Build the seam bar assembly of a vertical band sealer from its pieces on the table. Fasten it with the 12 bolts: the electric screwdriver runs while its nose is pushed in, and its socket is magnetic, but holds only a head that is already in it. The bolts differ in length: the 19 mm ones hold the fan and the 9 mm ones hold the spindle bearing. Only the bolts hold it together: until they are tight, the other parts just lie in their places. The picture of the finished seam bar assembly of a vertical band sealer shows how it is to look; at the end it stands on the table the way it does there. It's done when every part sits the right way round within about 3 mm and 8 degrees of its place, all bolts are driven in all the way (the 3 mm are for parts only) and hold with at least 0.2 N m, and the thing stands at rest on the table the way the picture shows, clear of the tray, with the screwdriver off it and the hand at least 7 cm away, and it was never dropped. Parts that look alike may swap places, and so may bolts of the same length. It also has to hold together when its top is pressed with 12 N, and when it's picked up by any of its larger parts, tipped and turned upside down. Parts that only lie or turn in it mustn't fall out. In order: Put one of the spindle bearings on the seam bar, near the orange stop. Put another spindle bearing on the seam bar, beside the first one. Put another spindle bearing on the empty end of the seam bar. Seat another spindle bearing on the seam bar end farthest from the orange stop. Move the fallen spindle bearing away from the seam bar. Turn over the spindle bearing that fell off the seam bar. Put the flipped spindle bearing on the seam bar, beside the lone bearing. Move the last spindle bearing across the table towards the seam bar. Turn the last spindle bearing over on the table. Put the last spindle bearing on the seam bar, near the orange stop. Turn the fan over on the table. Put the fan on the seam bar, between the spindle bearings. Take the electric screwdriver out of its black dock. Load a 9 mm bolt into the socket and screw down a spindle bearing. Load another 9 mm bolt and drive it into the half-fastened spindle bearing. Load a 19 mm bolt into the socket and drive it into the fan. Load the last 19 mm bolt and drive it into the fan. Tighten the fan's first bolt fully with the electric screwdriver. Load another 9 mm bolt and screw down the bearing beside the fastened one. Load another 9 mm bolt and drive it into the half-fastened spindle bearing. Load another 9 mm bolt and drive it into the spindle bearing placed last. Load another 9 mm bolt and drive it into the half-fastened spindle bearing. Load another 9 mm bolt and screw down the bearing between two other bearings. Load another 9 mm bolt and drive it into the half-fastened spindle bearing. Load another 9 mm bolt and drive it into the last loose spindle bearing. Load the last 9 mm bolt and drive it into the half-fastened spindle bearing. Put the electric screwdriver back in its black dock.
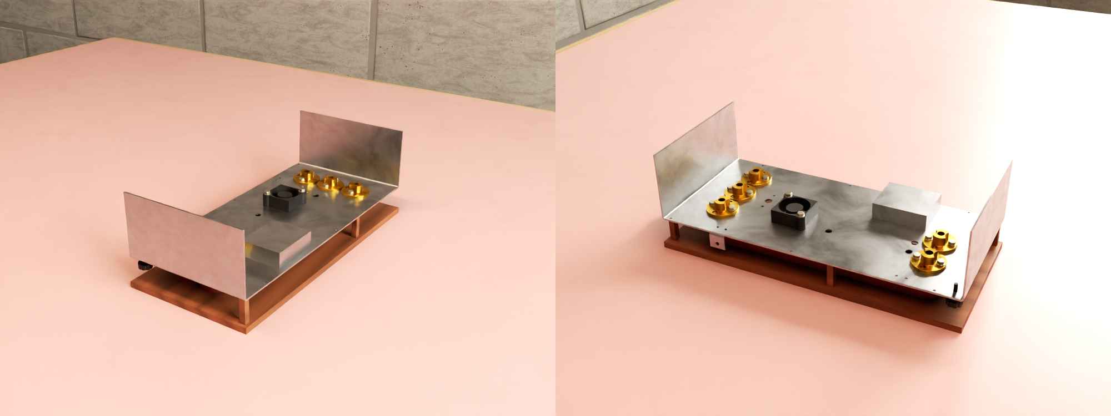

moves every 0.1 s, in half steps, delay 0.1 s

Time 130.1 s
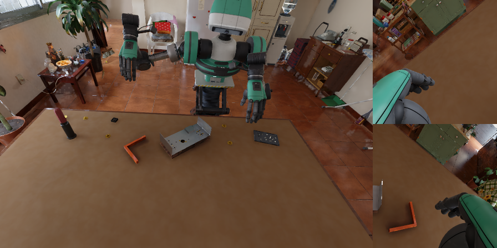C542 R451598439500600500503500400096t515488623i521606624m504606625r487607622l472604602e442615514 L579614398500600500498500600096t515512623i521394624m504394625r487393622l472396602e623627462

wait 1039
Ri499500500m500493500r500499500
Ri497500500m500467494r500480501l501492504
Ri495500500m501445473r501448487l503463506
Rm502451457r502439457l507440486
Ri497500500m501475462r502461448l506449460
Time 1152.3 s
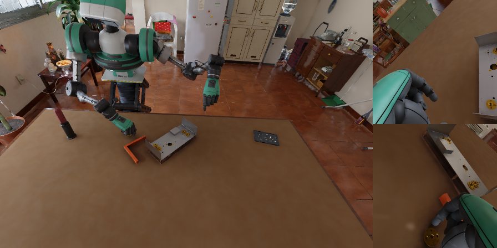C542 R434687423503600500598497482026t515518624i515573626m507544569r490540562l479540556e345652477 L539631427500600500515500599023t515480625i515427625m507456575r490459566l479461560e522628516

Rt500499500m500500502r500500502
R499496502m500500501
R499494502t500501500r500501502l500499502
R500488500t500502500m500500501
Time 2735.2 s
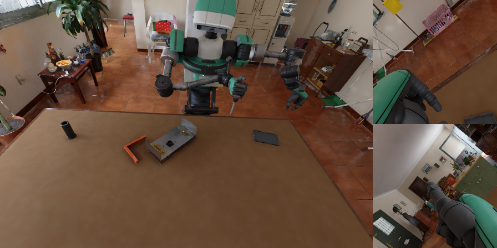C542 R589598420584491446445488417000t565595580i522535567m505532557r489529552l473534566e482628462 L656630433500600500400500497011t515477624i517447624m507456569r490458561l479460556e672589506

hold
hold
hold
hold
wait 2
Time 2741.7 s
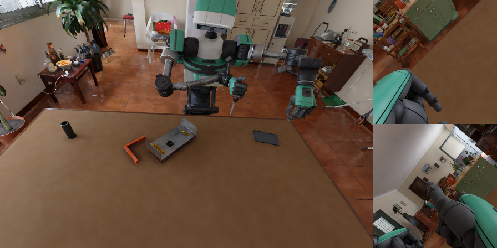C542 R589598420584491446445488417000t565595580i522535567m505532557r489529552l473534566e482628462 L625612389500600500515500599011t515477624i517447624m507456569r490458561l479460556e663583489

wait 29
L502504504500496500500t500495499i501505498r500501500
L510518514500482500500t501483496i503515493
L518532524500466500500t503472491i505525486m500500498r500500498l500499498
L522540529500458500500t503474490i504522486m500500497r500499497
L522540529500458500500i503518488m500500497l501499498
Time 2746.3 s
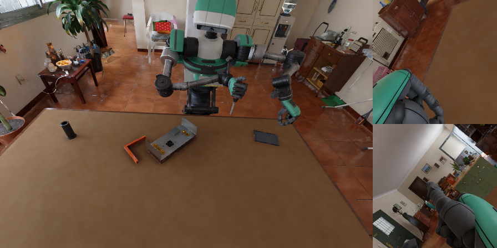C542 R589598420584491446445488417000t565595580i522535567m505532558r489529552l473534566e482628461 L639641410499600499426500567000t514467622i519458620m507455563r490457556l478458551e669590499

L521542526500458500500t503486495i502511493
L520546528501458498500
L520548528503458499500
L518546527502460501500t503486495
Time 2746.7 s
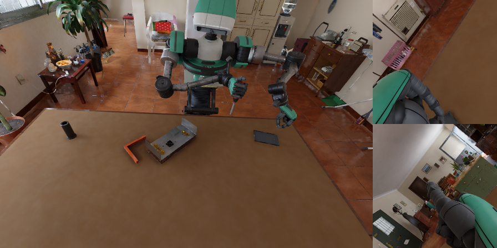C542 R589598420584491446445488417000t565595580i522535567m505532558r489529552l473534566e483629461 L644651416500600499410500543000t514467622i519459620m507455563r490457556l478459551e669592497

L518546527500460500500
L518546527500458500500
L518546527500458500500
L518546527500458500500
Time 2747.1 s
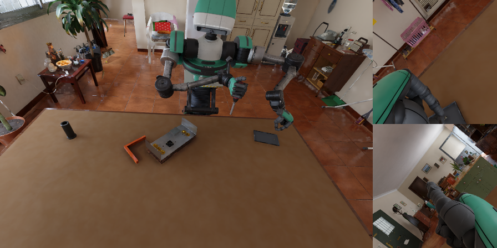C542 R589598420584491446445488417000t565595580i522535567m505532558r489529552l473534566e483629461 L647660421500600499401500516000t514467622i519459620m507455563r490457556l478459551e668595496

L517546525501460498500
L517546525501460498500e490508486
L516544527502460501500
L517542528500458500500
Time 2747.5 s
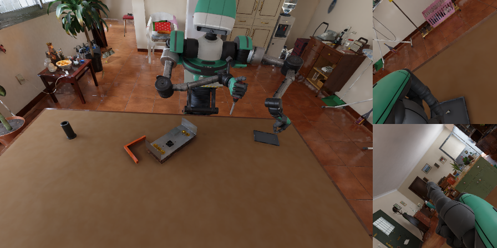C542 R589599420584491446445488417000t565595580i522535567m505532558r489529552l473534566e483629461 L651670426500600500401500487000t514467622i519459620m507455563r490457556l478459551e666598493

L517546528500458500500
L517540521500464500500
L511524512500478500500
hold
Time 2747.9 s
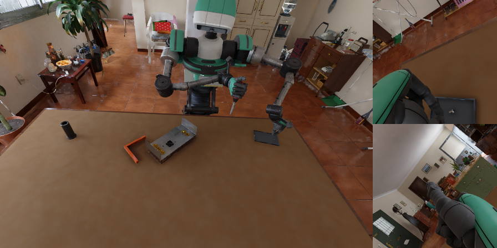C542 R589599420584491446445488417000t565595580i522535567m505532558r489529552l473534566e482628461 L654679431500600500408500460000t514467622i519459620m507455563r490457556l478459551e665601492

hold
hold
hold
hold
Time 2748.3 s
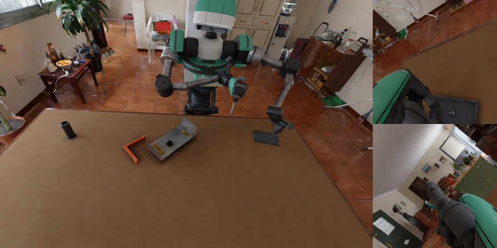C542 R589598420584491446445488417000t565595580i522535567m505532558r489529552l473534566e482628461 L655680432501600500410500456000t514467622i519459620m507455563r490457556l478458551e665601492

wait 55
L501500498t503490497i502513496m500499498r500499498l500499499
L505506489500502500500t502499500i500505500m500499497l500499498
L508514481t502507502i499497502r500499498
L509518475t502508502i499493503m500501501r500500501l501500501
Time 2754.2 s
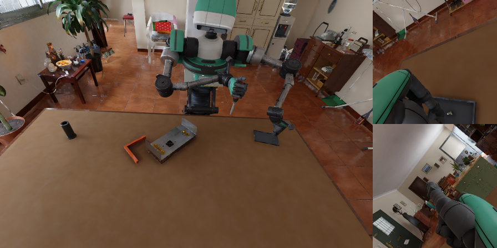C542 R589598420584491446445488417000t565595580i522535567m505532558r489529552l473534566e482628461 L655680431500600500410500457000t514470623i519460621m507454561r490456554l478458549e665601491

L509520479t501506501m500502504r500502503l501501503
L504518486500502500500m500502506r500502505l501502504
L502514497m500501505r500502504l501502504
L500510500m500500504r500501503
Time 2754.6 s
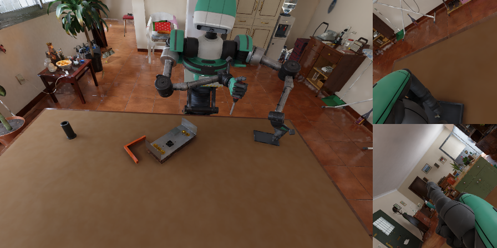C542 R589598420584491446445488417000t565595580i522535567m505532558r489529552l473534566e482628461 L657684427500600500409500458007t515477624i518453624m507456566r490458558l479459553e663603488

L501508503l500500502
L499506502r500500501
L499504502l500500501
L499502502
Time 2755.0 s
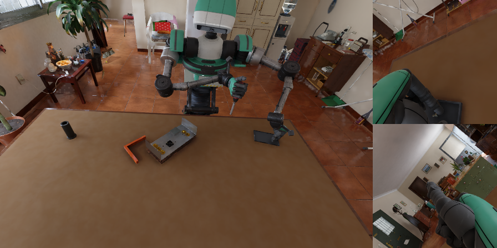C542 R589598420584491446445488417000t565595580i522535567m505532558r489529552l473534566e482628461 L657686427500600500409500458008t515477624i518453624m507456568r490459561l479460555e662604488

Lm500500501
L499500504
L498500506
L496500509
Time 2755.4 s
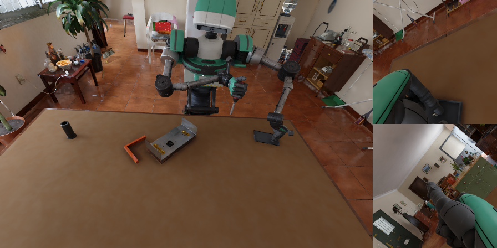C542 R589598420584491446445488417000t565595580i522535567m505532558r489529552l473534566e482628461 L657686428500600500409500458008t515477624i518453624m507456569r490459561l479460555e662604488

L493498510
L495498511
L495498511
L495498511
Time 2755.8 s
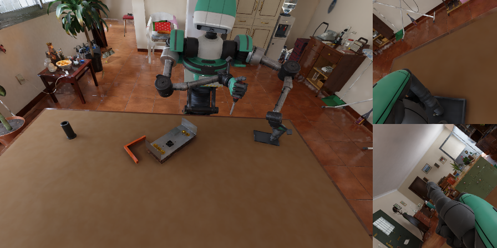C542 R589598420584491446445488417000t565595580i522535567m505532558r489529552l473534566e482628461 L656686429500600500409500458008t515477624i518453624m507456569r490459561l479460555e663604489

L493498510
L494498508
L496500509
L496500509
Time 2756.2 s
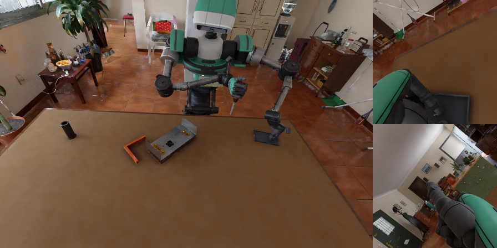C542 R589598420584491446445488417000t565595580i522535567m505532558r489529552l473534566e482628461 L655686431500600500409500458008t515477624i518453624m507456569r490459561l479460555e664604490

L496498509
L497492505
L499486502
L500480500e505486503
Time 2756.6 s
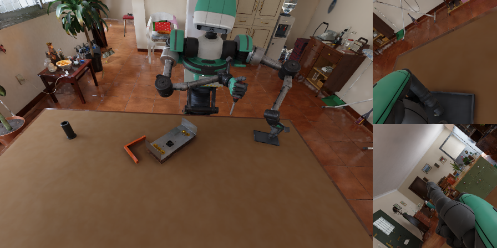C542 R589598420584491446445488417000t565595580i522535567m505532558r489529552l473534566e482628461 L654686433500600500409500458008t515477624i518453624m507456569r490459561l479460555e664604491

L498476506i499494500
L492474523
L486474532
L489484524
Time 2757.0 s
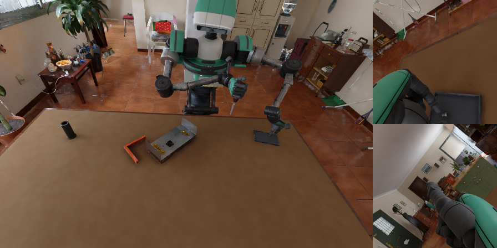C542 R589598420584491446445488417000t565595580i522535567m505532558r489529552l473534566e483628461 L653681435500600500409500458010t515477624i517449624m507456569r490459561l479460555e666601493

hold
hold
L500500500
hold
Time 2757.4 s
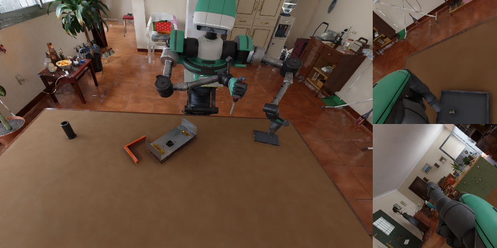C542 R589598420584491446445488417000t565595580i522535567m505532558r489529552l473534566e483628461 L652680437500600500409500458011t515477624i517447624m507456569r490459561l479460555e667601495

hold
hold
hold
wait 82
L499480502
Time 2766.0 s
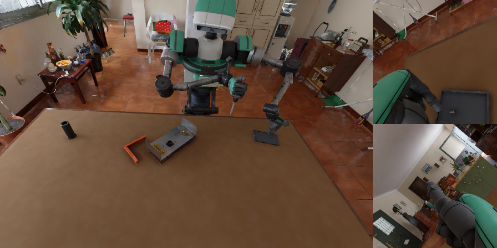C542 R589598420584491446445488417000t565595580i522535567m505532558r489529552l473534566e483628461 L652680437500600500409500458011t515477624i517447624m507456569r490459561l479460555e667601495

L501452503
L501420503
L502400501
L500396500
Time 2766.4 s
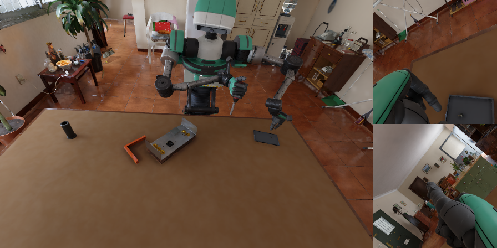C542 R589598420584491446445488417000t565595580i522535567m505532558r489529552l473534566e483628461 L652669438500600500409500458011t515477624i517447624m507456569r490459561l479460555e668599497

L500404500e505472511
L498412499e502456504
L498412496e497434501
Re501500498 L499408494e493424500
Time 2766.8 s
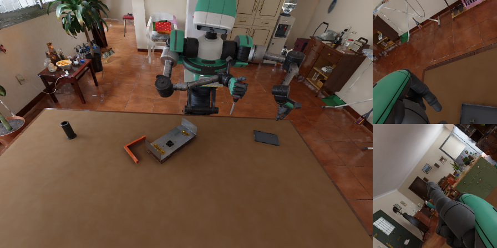C542 R589599420584491446445488417000t565595580i522535567m505532558r489529552l473534566e483628461 L652650437500600500409500458011t515477624i517447624m507456569r490459561l479460555e669592500

L499408497e491418503
Re501512496 L501416506e489430509
L499426502e491440511
L499474504
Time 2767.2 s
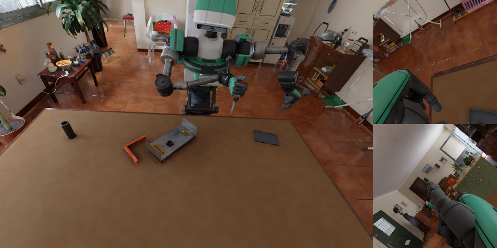C542 R589598420584490446445488417000t565595580i522535567m505532558r489529552l473534566e482627462 L652632437500600499409500458011t515477624i517447624m507456569r490459561l479460555e668577500

hold
hold
hold
L500498500
hold
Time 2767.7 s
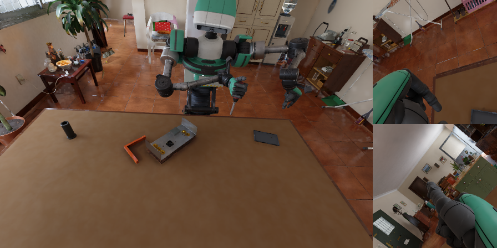C542 R589598420584491446445488417000t565595580i522535567m505532558r489529552l473534566e482628461 L652630437500600500409500458011t515477624i517447624m507456569r490459561l479460555e667575501

hold
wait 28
L491500492501510506500
L483500482503522514500
L477500473503532517500
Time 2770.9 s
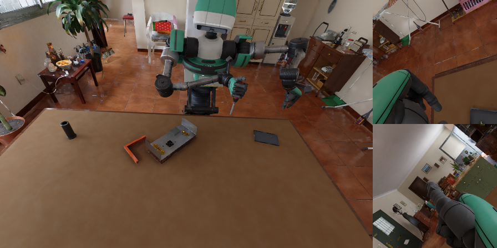C542 R589598420584491446445488417000t565595580i522535567m505532558r489529552l473534566e482628461 L651630436498600500407498462011t515477624i517447624m507456569r490459561l479460555e667575501

L477500470503534517500
L474498471503536517500
L476496472503536517500
L476494472502536516500e493492496
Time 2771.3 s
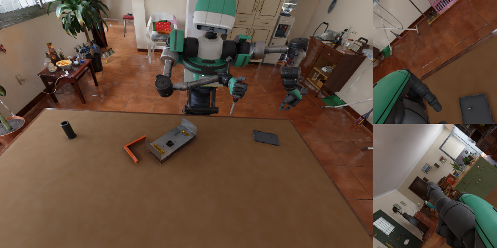C542 R589598420584491446445488417000t565595580i522535567m505532558r489529552l473534566e482628461 L646630430487599505402488485011t515477624i517447624m507456569r490459561l479460555e666574499

L476494472500536514500
L477494470500536514500
L477490470499536512500
L477492473499536512500
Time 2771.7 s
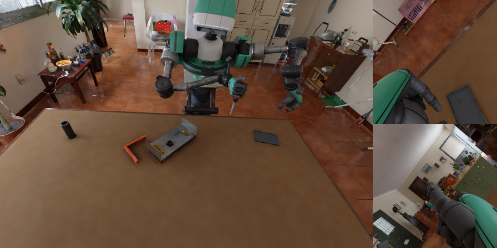C542 R589598420584491446445488417000t565595580i522535567m505532558r489529552l473534566e483629461 L641629424479597511403478509011t515477624i517447624m507456569r490459561l479460555e665573498

L477490473498538511500
L478492471498538511500
L478492471497538508500e496494495
L479492474496538507500
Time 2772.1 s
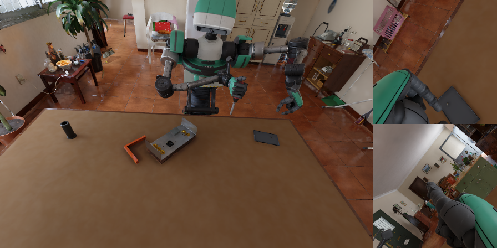C542 R589598420584491446445488417000t565595580i522535567m505532558r489529552l473534566e483629461 L636628419475596516411471534011t515477624i517447624m507456569r490459561l479460555e664573496

L481490475496538507500
L482490476496538507500
L482486473494536506500
L482486473492536504500
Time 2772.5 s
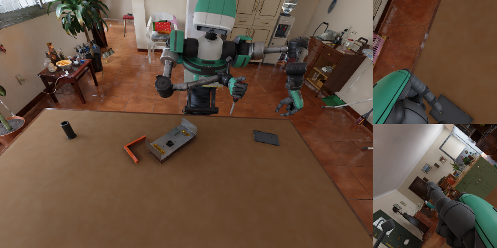C542 R589598420584491446445488417000t565595580i522535567m505532558r489529552l473534566e483629461 L633626414476595520422469555011t515477624i517447624m507456569r490459561l479460555e664572495

L481486475492538504500
L481486475493538503500e496494495
L480484472492538502500
L480482472490538501500
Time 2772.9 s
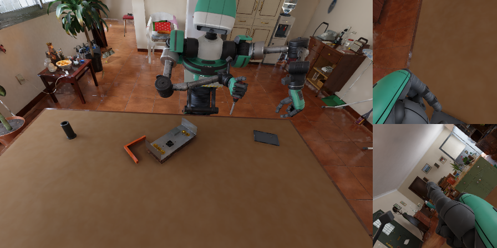C542 R589598420584491446445488417000t565595580i522535567m505532558r489529552l473534566e483628461 L629623408480595522443470576011t515477624i517447624m507456569r490459561l479460555e663572494

L483486475490538501500
L485482476488536499500
L485482476488536499500
L485482476487536498500
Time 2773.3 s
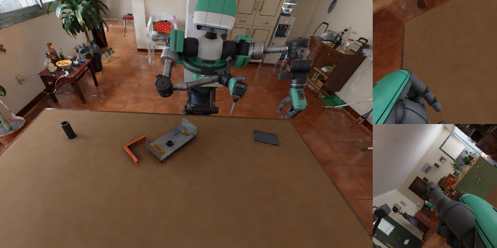C542 R589599420584491446445488417000t565595580i522535567m505532558r489529552l473534566e482628461 L626620402485597520465476591011t515477624i517447624m507456569r490459561l479460555e662572492

L485482476485536497500
L486480474485536497500e497496498
L489480473485534497500
L492482476486532496500
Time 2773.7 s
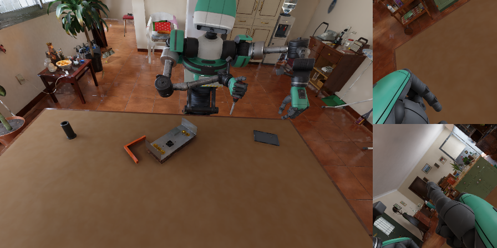C542 R589598420584491446445488417000t565595580i522535567m505532558r489529552l473534566e482628461 L623617397491599515486484598011t515477624i517447624m507456569r490459561l479460555e661572491

L494486479486526496500
L497486483488522497500
L499488487491518496500
L508490488491516496500
